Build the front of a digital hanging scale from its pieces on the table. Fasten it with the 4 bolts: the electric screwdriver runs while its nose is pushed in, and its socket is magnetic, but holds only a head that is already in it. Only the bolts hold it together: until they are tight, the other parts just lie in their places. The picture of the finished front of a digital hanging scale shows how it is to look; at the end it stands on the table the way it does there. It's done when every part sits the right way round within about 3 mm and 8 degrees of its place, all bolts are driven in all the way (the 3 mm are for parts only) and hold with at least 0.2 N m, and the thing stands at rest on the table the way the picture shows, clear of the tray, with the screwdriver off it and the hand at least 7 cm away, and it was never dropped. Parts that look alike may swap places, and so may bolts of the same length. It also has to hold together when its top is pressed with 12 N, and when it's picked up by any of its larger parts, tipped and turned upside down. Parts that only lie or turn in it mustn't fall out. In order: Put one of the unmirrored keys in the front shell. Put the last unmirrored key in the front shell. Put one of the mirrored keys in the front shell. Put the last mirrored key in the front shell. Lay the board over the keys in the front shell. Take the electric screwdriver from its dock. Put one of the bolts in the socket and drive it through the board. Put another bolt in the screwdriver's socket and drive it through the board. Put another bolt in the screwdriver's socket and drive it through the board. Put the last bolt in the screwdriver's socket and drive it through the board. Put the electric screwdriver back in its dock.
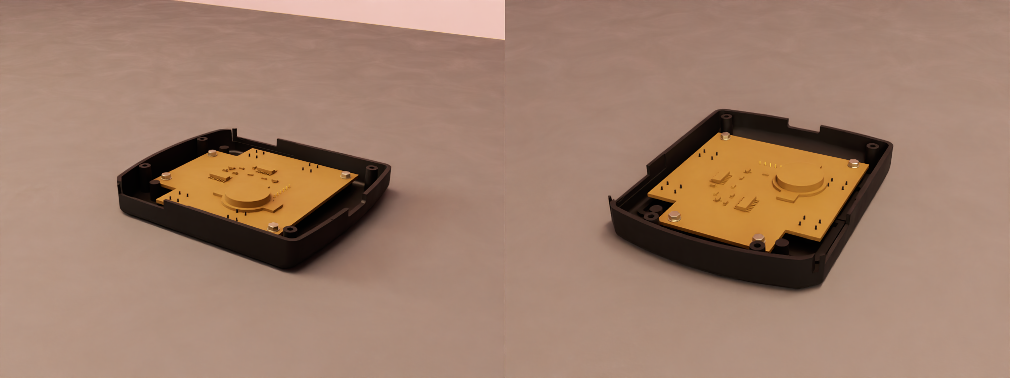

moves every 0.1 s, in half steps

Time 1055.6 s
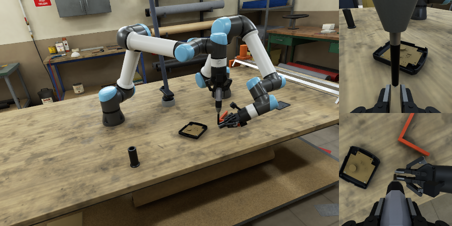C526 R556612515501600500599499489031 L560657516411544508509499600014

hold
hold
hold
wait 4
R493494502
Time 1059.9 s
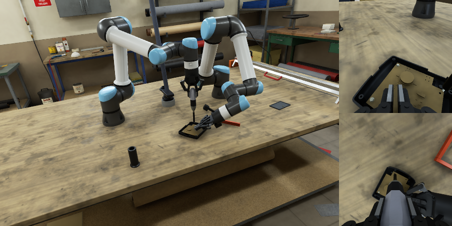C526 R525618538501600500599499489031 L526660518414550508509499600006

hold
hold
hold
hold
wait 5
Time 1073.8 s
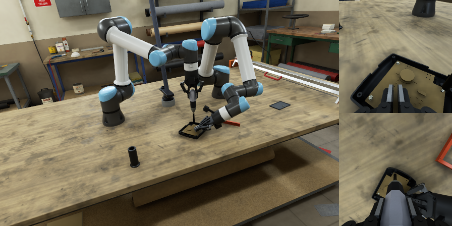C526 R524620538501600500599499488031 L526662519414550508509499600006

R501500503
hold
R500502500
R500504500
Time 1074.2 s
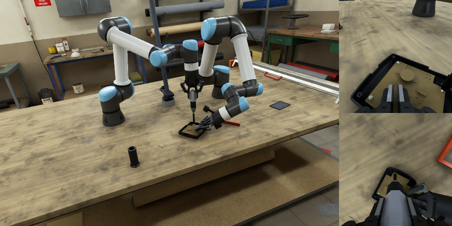C526 R525621539500600499599500489031 L526662519414550508509499600006

R500504500
hold
R500500500
R500502500
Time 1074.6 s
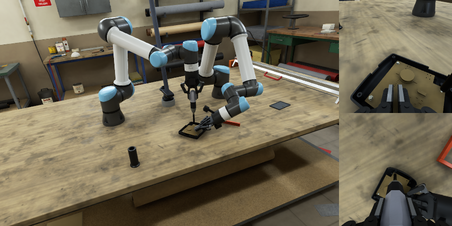C526 R525622539500600499599500489031 L526662519414550508509499600006

R500504500
R500504500
hold
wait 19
R500504500 L500504500
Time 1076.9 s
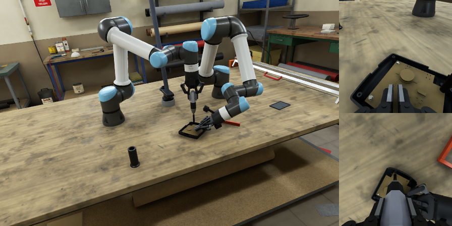C526 R525622539500600499599500489031 L526662519414550508509499600006

R500508500 L500510500
R500510500 L500512500
L500514500
R500508500
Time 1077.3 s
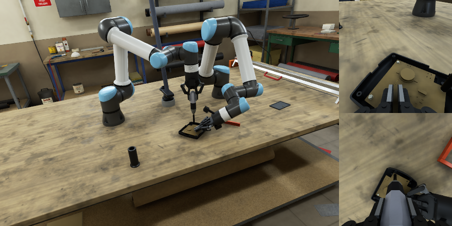C526 R525623539500600499599500489031 L526662518413549508509499600006

hold
R500510500
R500512500
R500510500
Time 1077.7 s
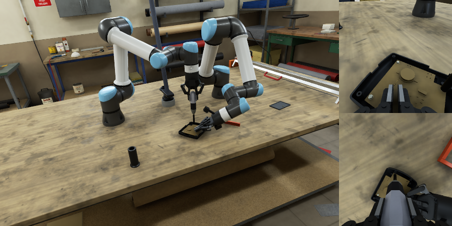C526 R525623539500600499599500489031 L526662518413549508509499600006

hold
hold
R500510500 L500510500
hold
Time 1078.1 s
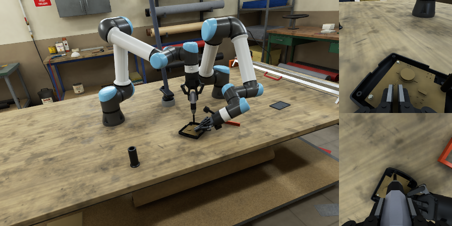C526 R525623539500600499599500489031 L526662518413549508509499600007

R499512502
L500512500
hold
R498510499
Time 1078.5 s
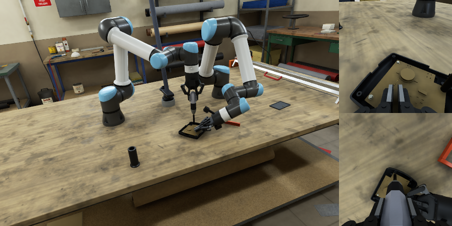C526 R525624539500600499599500489031 L526662518413549508509499600007

hold
R498510499 L499510502
R500512500
hold
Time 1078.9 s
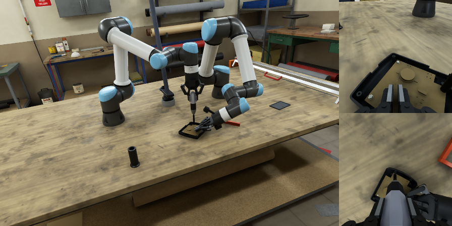C526 R525624539500600499599500489031 L526662518413549508509499600006

L500512500
hold
hold
hold
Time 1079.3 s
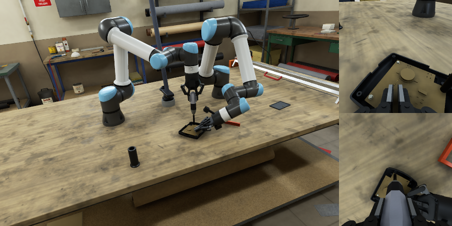C526 R525624539500600499599500489031 L526662518413549508509499600007

R499510502
R500512500
hold
L499510502
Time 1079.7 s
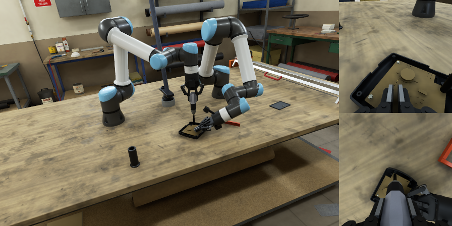C526 R524624538500600499599500489031 L526662518413549508509499600007

hold
R499510502
L500512500
R499512502
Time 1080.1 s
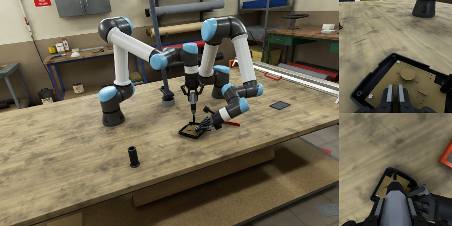C526 R525624539500600498599500489031 L526662518413549508509499600006

hold
hold
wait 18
R500510500
R500502500
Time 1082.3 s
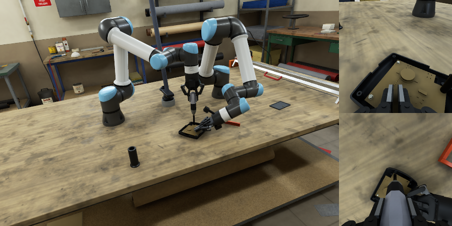C526 R525624539500600499599500489031 L526662518413549508509499600007

R498490499
R497478501
R499468502 L499508502
R502452501 L500498500
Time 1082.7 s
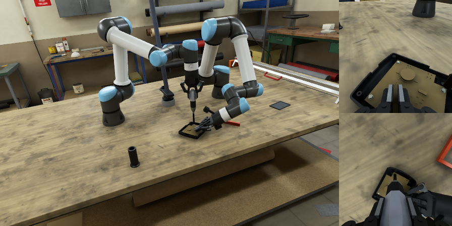C526 R524619539500600499599500489031 L526662518413549508509499600006

R500450500 L504486499
R499460502 L515472498
R499476502 L530466497
R500488500 L544468495
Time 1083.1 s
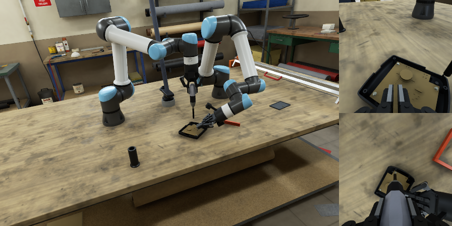C526 R524612539500600499599500488031 L531657518414550508509499600006

L553474498498502499500
L556478503496502499500
L556484507492504498500
L558490516483510495500
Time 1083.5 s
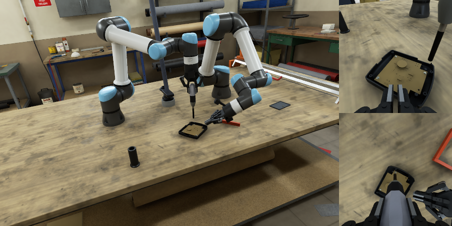C526 R524612539500600499599500489031 L543652519415551507511504599006

L562496523473514492505
L566498529468514490500
L568500531468516490500
L570500532468518488500
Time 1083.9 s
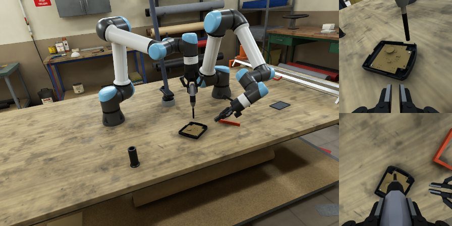C526 R524612539500600499599500488031 L555652524418557503520524595011

L572500533468518488500
L572500531468518488500
L570502532471518487500
L572498533471520487500
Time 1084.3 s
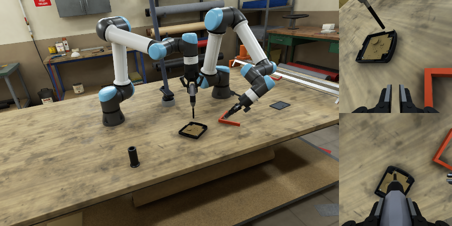C526 R524612539500600499599500489031 L571652531423564499535543583011

L571496534471520487500
L571498534471520487500
L569498534473522485500
L569500534473522485500
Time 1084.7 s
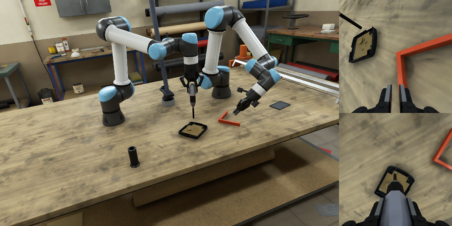C526 R524612539500600499599500489031 L588651540430571495552557564011

L570500532473522485500
L570500532474522484500
L570498532474522484500
L570500532474524484500
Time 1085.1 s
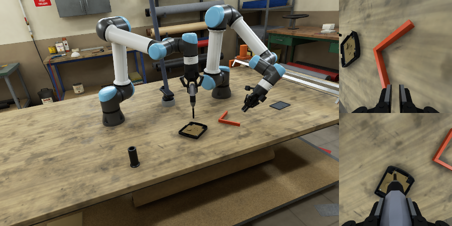C526 R524612539500600499599500489031 L601651546435576490565561545011

L570500532476524484500
L570500530478524483500
L572500531476524482500
L572500531476526482500
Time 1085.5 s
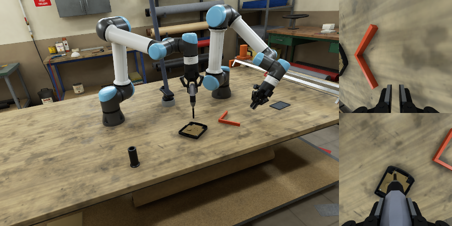C526 R524612539500600499599500489031 L616651553442581486578559520011

L572500533479526481500
L572500533481524481500
L572498533481526481500
L570498532479526481500
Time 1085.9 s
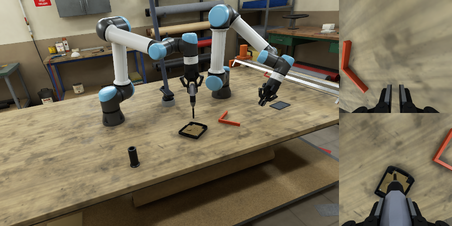C526 R524612539500600499599500489031 L634651561451585482587548492011

L570498532481526481500
L570500532481526480500
L570500532483526480500
L572500533483528480500
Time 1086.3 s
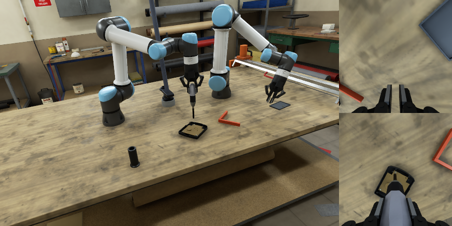C526 R524612539500600499599500489031 L647650567458588479589535471011

L572498531483528480500
L572498533486526479500
L570500532486526479500
L570502532486528479500
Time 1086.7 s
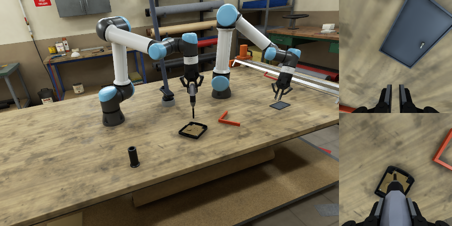C526 R524612539500600499599500489031 L664650575468591475584515447011

L566504531488526479500
L556508523489522482500
L539512516492518485500
L520518508
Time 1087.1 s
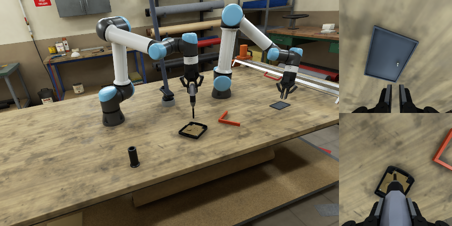C526 R524612539500600499599500488031 L675652580474593472575501434011

L508518502
L502512501
hold
hold
hold
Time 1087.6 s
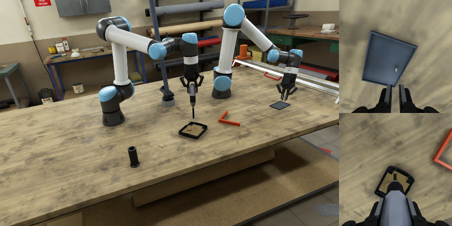C526 R524612539500600499599500489031 L676654580475593473576501434011

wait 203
L500502500
L500510500
L502520501
L503532499
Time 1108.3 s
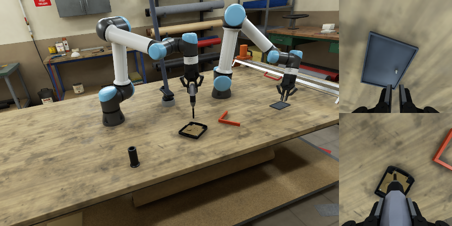C526 R524612539500600499599500489031 L676657580475593473576501434011

L503536499
L500530500
L500520500
L501514498
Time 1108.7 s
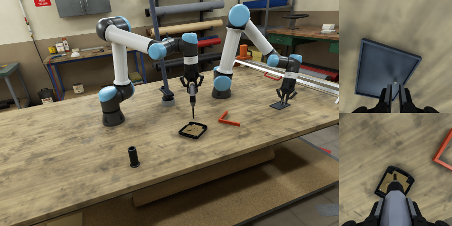C526 R524612539500600499599500489031 L676663580475593473575501434011

L500510500
L500504500
hold
hold
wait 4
